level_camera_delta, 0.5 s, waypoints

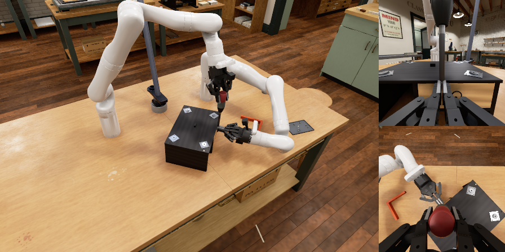R 160 614 896, 22 92 -32, -83 0 -55, 36. L 180 803 888, -96 -6 28, 28 0 96, 2. Camera 932, 1 66 75, 100 -2 0

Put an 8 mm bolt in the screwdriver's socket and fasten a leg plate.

R499498501500500500490 L501499501501499501498
